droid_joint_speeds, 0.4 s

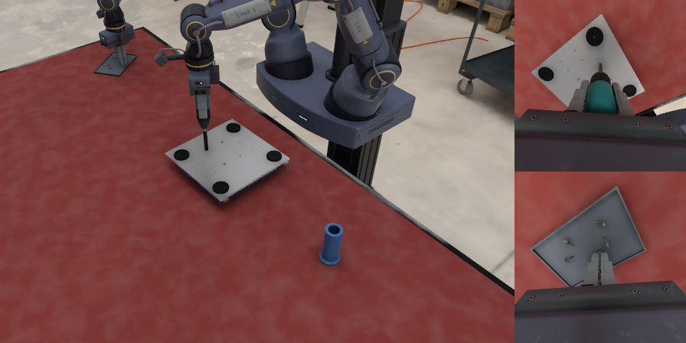R joints 40 42 -4 66 -14 58 -137, 451 -585 16, 0 0 -100, -98 -19 0, 2. L joints -27 40 -2 77 -18 72 -4, 510 39 177, 0 0 -100, -59 -81 0, 35. Torso joints 429. Base. Camera 1029 912 872, -46 -58 -67, -79 62 0

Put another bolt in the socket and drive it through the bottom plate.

[-0.02, -0.04, -0.01, -0.10, 0.10, 0.25, 0.19, 1.00, 0.01, 0.01, 0.00, 0.00, 0.00, -0.02, 0.00, 0.99, 0.000, 0.000, 0.000, 0.000]
